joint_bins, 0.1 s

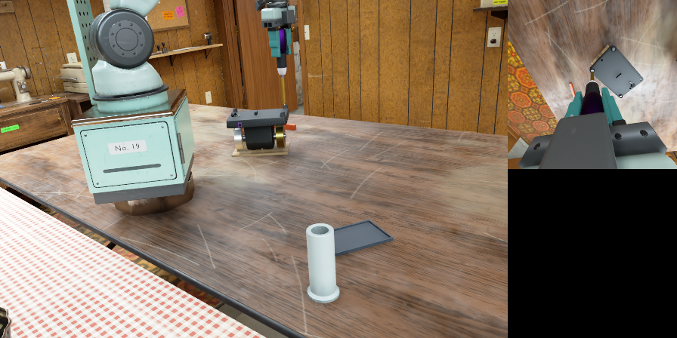R joints -27 33 23 96 -13 53 101, 366 318 285, -1 3 -100, -73 -68 -2, 35. Camera 243 -975 408, 0 94 -35, 99 -4 -10

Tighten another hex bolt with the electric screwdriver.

128 128 128 128 128 128 128 0
